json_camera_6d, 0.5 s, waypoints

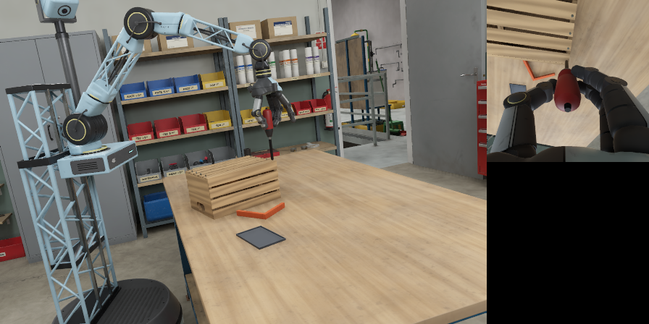R 105 -156 1539, 15 96 22, 80 -25 54, 26, tips 0 -27 175, 30 14 177, 0 22 177, -30 95 176. Base. Camera 1250, -13 -97 -20
{"arm": {"position": [0.105, -0.156, 1.539], "rotation": [-0.577, -0.097, 0.811, 0.804, -0.246, 0.542], "gripper": 0.026, "thumb": [0.000, -0.027, 0.175], "index": [0.030, 0.014, 0.177], "middle": [0.000, 0.022, 0.177], "ring": [-0.030, 0.095, 0.176]}, "base": [0.000, 0.000, 0.000]}

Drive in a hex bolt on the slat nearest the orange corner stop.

{"arm": {"position": [0.106, -0.151, 1.540], "rotation": [-0.577, -0.102, 0.810, 0.804, -0.245, 0.542], "gripper": 0.012, "thumb": [0.000, -0.006, 0.167], "index": [0.030, -0.004, 0.170], "middle": [0.000, 0.004, 0.171], "ring": [-0.030, 0.096, 0.176]}, "base": [0.000, 0.000, 0.000]}
